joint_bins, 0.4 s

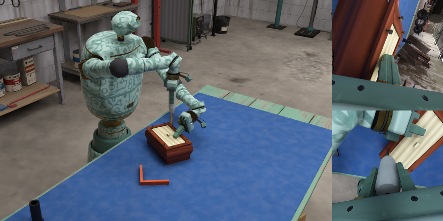R joints 121 22 -102 96 139 -101 78, 492 -68 250, 1 1 -100, 41 -91 0, 37. L joints 63 -8 -41 45 111 -76 -145, 575 -157 106, -8 -91 -40, -3 -40 91, 0. Torso joints 262. Base. Camera 1437 -1563 1087, -49 74 -45, 83 56 2

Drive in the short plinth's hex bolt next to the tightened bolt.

135 128 132 127 138 120 121 62 127 129 128 130 128 128 129 0 128 128 128 128
